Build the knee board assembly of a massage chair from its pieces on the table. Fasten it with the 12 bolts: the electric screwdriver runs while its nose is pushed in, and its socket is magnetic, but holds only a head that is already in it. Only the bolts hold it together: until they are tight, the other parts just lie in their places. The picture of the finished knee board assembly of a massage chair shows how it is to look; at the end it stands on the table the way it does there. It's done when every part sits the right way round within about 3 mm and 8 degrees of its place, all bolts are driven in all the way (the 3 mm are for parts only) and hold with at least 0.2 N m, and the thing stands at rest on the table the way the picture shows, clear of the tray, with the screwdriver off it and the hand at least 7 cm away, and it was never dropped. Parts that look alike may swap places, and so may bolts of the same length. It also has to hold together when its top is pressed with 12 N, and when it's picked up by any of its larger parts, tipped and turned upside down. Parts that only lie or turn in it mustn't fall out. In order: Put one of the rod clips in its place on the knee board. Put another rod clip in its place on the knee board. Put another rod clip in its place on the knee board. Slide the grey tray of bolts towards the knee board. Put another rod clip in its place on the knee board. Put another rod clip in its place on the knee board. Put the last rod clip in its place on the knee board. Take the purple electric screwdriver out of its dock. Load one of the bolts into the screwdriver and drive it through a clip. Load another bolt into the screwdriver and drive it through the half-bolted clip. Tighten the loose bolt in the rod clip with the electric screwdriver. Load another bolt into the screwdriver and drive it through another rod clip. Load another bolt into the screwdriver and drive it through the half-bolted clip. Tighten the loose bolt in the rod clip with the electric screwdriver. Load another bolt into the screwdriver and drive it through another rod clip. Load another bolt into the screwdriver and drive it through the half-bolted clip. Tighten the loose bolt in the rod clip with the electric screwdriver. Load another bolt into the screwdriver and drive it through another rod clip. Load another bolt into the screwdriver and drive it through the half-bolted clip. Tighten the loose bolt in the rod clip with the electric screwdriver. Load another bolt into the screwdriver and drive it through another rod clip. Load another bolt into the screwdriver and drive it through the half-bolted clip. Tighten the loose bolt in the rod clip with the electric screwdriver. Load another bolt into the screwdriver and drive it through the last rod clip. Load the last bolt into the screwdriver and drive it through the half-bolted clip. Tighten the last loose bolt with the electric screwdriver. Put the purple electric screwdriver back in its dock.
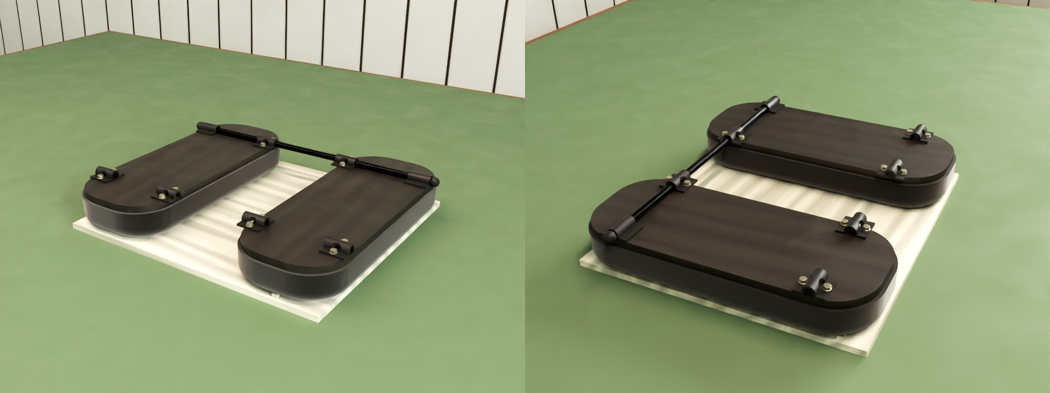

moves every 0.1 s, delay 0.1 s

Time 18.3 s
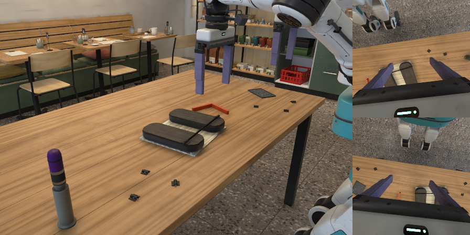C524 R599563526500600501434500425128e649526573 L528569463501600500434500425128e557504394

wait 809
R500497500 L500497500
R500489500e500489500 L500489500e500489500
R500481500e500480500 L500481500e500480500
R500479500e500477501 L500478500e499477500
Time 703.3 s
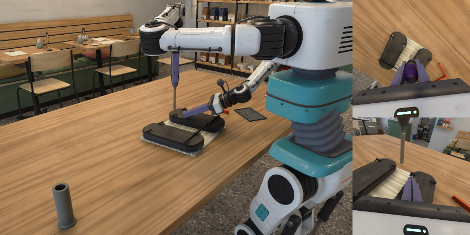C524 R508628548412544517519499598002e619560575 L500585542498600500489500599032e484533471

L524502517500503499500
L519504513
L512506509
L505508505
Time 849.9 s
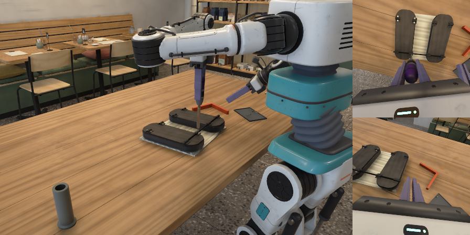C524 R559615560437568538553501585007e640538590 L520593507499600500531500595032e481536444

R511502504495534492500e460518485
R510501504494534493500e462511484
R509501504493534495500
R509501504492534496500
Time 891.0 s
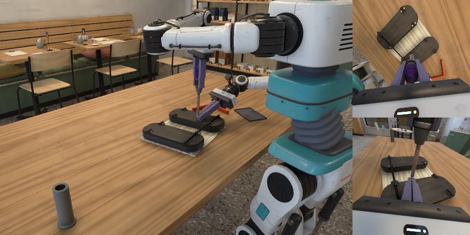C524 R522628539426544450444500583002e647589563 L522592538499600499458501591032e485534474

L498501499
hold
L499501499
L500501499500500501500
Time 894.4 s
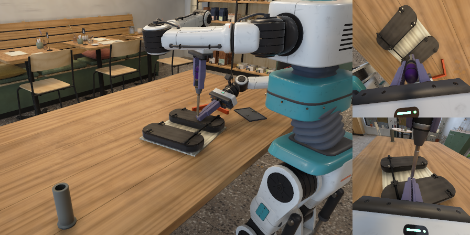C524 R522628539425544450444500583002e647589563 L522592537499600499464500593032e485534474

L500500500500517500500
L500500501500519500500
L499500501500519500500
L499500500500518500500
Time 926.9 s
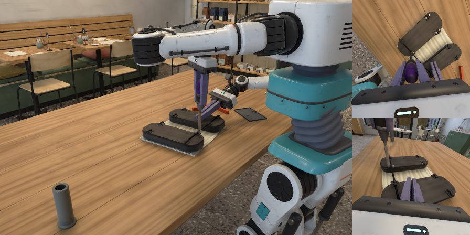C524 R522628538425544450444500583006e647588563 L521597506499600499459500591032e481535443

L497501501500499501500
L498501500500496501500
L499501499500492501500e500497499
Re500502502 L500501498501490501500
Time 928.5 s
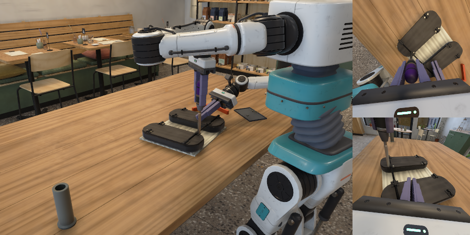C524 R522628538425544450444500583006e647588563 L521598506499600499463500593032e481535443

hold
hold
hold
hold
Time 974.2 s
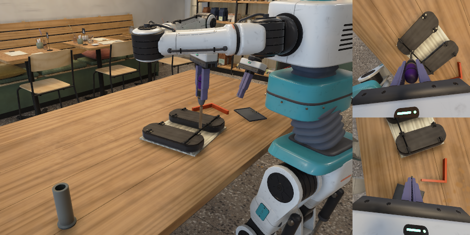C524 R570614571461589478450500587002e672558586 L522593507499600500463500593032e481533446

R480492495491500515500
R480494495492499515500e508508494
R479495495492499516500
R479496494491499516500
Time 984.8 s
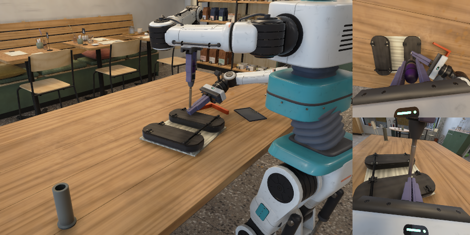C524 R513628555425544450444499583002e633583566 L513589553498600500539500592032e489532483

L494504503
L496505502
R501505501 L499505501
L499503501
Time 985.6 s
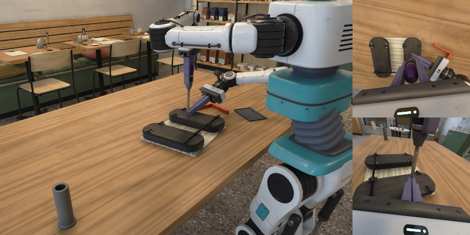C524 R513628555426544450444500583002e633583566 L512592554499600500540500592032e489533483

L498499500
L499499499
L501499498
L501499497
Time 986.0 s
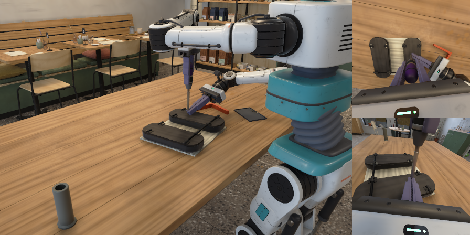C524 R513628555426544450444500583002e633583566 L511592553499600501539500592032e488534483

L501499499500496500500
L502499500499492500500
L502499502499490500500
L502499503499491500500
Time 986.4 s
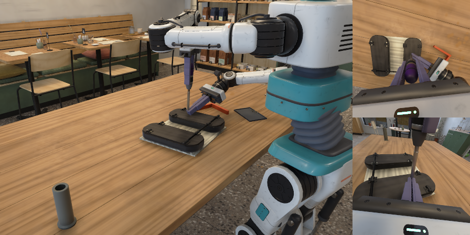C524 R513628555426544450444499583002e633583566 L512592553498600501532500595032e488534482

L500499502500498499500
L498499501500507499500
L497499501500514499500
L496498501500517499500
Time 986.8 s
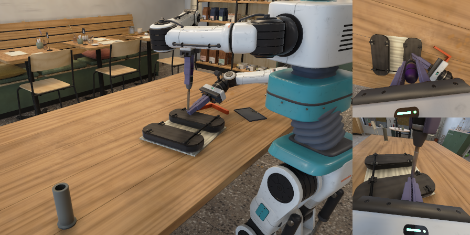C524 R513628555426544450444500583002e633583566 L512592554499600500537501593032e489534484

L498498500501515500500
L500498499501511501500
R502505500 L501499500500500501500e500496500
L500499500500491500500
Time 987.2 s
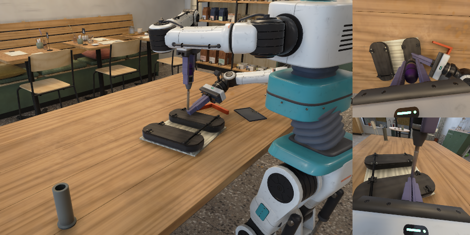C524 R512628555425544450444499583001e633582566 L511592554499600501549500587032e489533483

L500499500500491500500
hold
hold
hold
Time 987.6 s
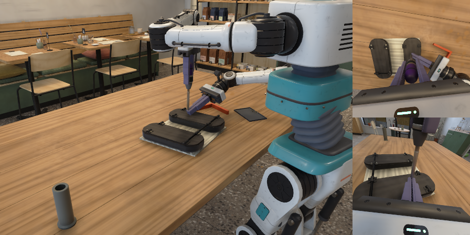C524 R512628555425544450444499583002e633582566 L511592554499600501542500591032e489533483

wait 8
R502506500500500499514
R502506500500500499507
R502506500501500498500
hold
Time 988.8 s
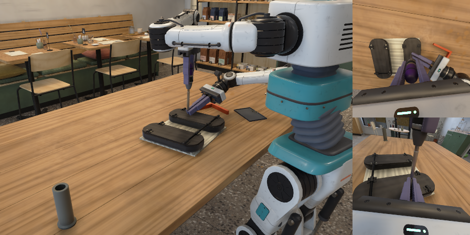C524 R512628555425544450445499583015e633582565 L511592554499600501542500591032e489533483

hold
hold
hold
hold
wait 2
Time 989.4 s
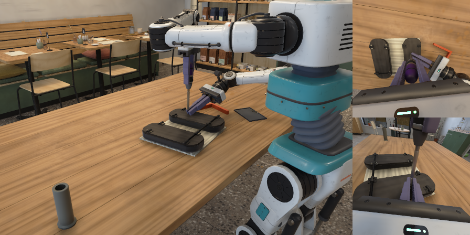C524 R512628555425544450444499583007e633582566 L511592554499600501542500591032e489533483

hold
hold
hold
hold
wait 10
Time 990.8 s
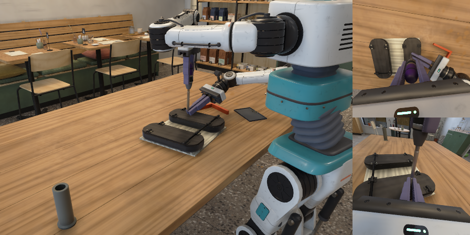C524 R512628555425544450444499583007e633582566 L511592554499600501542500591032e489533483

hold
hold
hold
hold
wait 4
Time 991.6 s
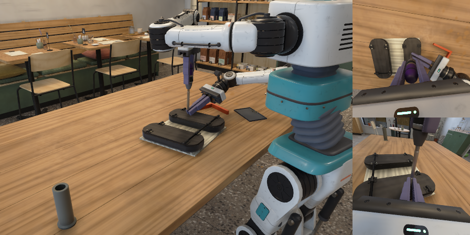C524 R512628555425544450444499583007e633582566 L511592554499600501542500591032e489533483

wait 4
L500495500
L499489499
L491488497
L479494493
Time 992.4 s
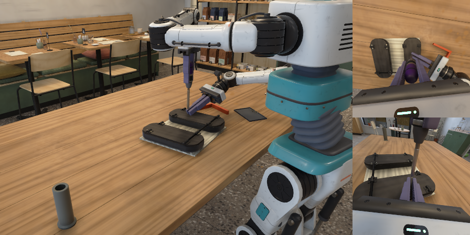C524 R513628555425544450444499583007e633582566 L511590553499600501543500590032e488532482

L474501492
L476505492
L484507495
L492508498
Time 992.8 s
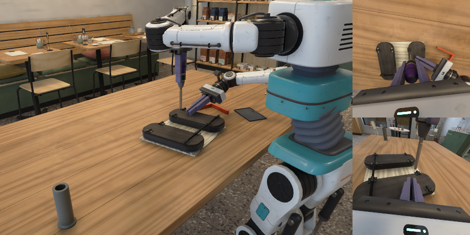C524 R512628555425544450444499583007e633582566 L501590550499600501542500591032e486533477

L497506500
hold
hold
hold
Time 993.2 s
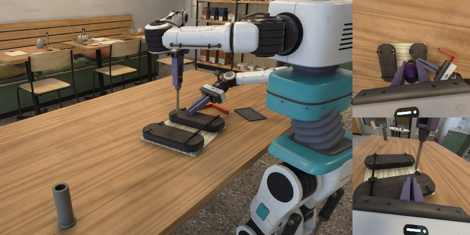C524 R513628555425544450444499583007e633582566 L500592550499600501542500591032e486533477

hold
hold
hold
hold
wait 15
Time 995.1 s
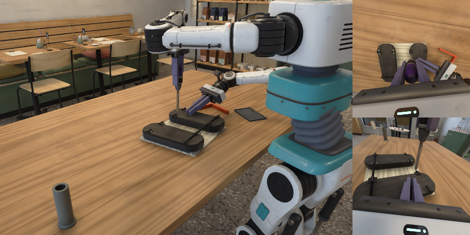C524 R513628555425544450444499583007e633582566 L500592550499600501542500591032e486533477

hold
hold
hold
hold
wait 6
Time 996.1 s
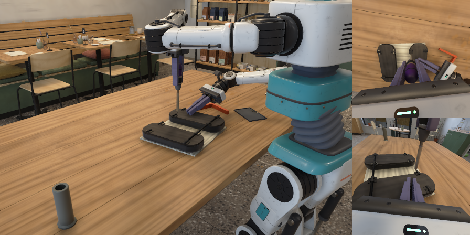C524 R513628555425544450444499583007e633582566 L500592550499600501542500591032e486533477

hold
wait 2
L499501500
L497503501
L495506502
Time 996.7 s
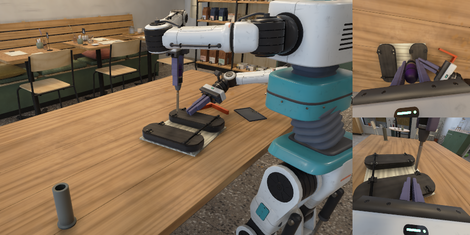C524 R513628555425544450444499583007e633582566 L499593550499600501542500591032e486534477

L497506502
L498505501
L499504501
L500503501
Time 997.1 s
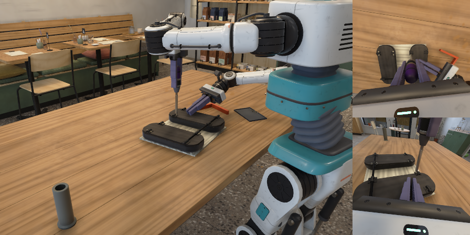C524 R513628555425544450444499583007e633582566 L498596550499600501542500591032e486535477

L500502501
hold
L499502500
L500502500
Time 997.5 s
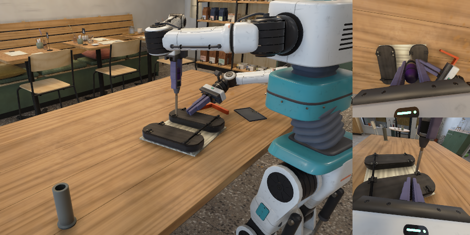C524 R513628555425544450444499583007e633582566 L498596550499600501542500591032e486535477

hold
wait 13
L500500501
L500501502
hold
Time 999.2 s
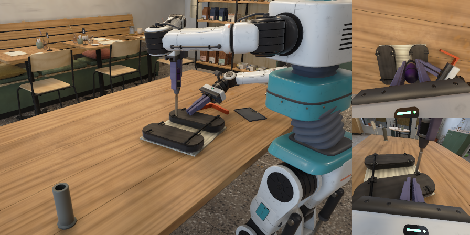C524 R512628555425544450444499583007e633582566 L498597551499600501542500591032e486536477

L500501500
L500501500
L500502500
hold
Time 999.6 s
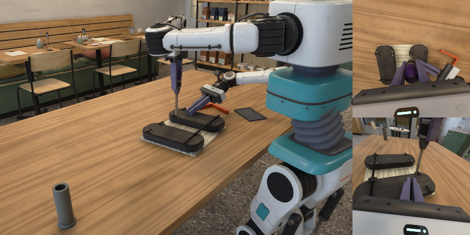C524 R513628555425544450444499583007e633582566 L498597551499600501542500591032e486536477

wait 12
L499502499
hold
L499502498
L498502497
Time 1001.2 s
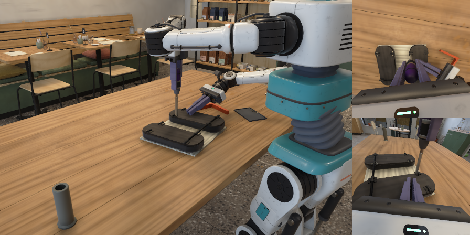C524 R513628555425544450444499583007e633582566 L498597550499600501543499591032e486536476

L498502499
L498502501
L499501503
L499501503
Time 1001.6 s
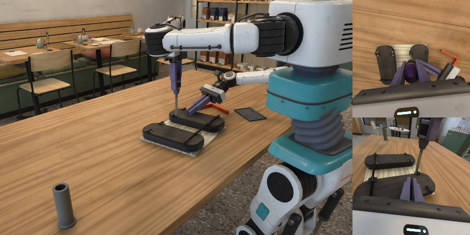C524 R513628555425544450444499583007e633582566 L498598550499600500542500591032e486536477

L500501502
L501501501
L502501500
L502501499
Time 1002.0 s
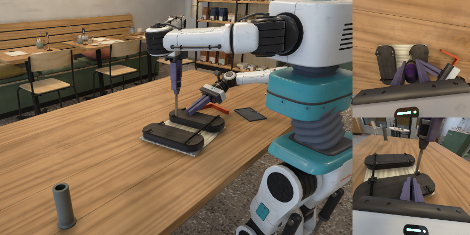C524 R513628555425544450444499583007e633582566 L498598550498600500542501591032e486536477

L500501499
L499501499
L498501499
L497501499
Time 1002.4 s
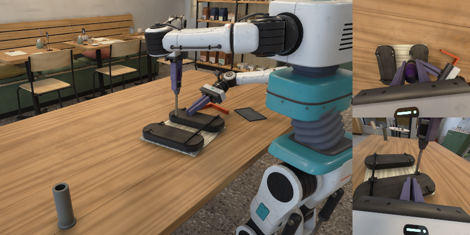C524 R513628555425544450444499583007e633582566 L498598550499600501543500590032e486536476

L498501500
L499501502
L500501502
hold
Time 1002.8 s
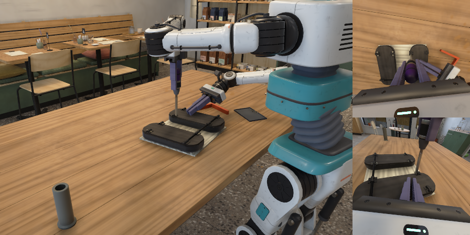C524 R513628555425544450444499583007e633582566 L498598550499600500542500591032e486536477

hold
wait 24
L500502500
L500503500
L499505500
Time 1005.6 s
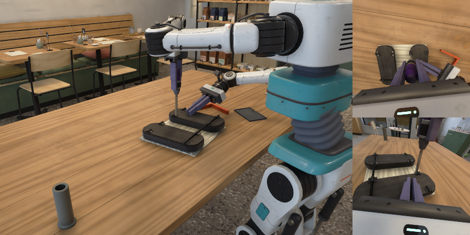C524 R513628555425544450444499583007e633582566 L498598550499600500542500591032e486536477

L499506500
hold
L500504501
Le500498500
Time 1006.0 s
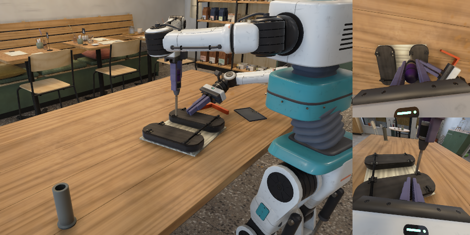C524 R513628555425544450444499583007e633582566 L498598550499600500542500591032e486536477

hold
L500505500
hold
hold
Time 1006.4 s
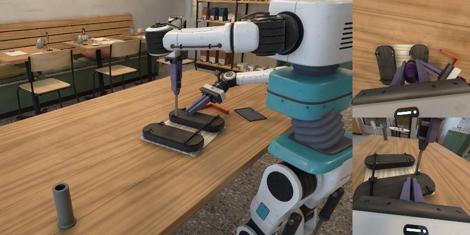C524 R513628555425544450444499583007e633582565 L498598550499600500542500591032e486535477

hold
hold
hold
hold
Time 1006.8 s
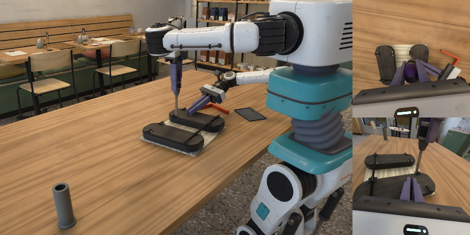C524 R513628555425544450444499583007e633582565 L498598550499600500542500591032e486536477

hold
hold
hold
L500502500
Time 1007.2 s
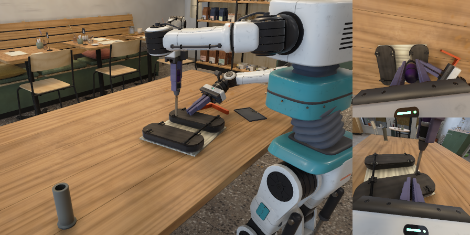C524 R513628555425544450444499583007e633582565 L498599550499600500542500591032e486536477

L500500500
L500499500
hold
hold
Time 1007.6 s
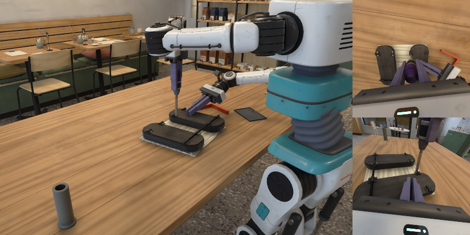C524 R513628555425544450444499583007e633582565 L498598550499600501542500591032e486535477

hold
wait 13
L499496501
L499490502
L498486503
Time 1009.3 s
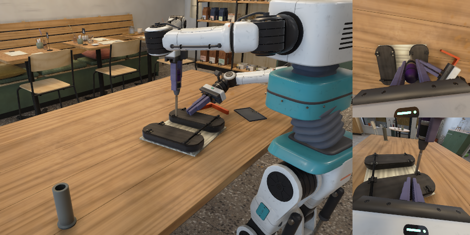C524 R512628555425544450444499583007e633582565 L498597550499600500542500591032e486535477

L498488502
L498493502
hold
hold
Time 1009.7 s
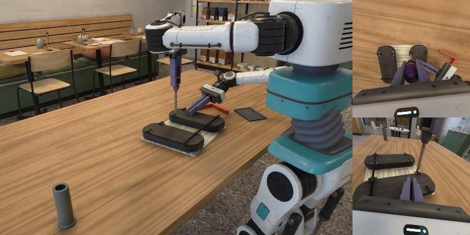C524 R513628555425544450444499583007e633582565 L497593551499600501542500591032e486533478

L500499500
hold
hold
hold
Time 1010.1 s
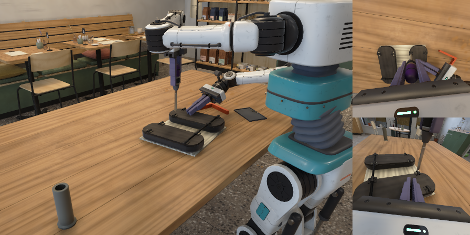C524 R513628555425544450444499583007e633582565 L498593551499600501542500591032e486533478

hold
hold
hold
hold
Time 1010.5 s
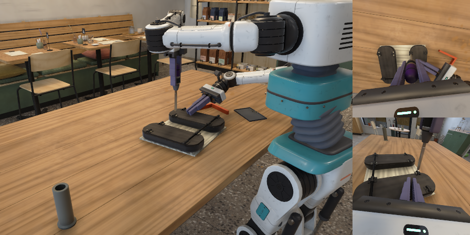C524 R513628555425544450444499583007e633582565 L498593551499600501542500591032e486533478

hold
hold
hold
hold
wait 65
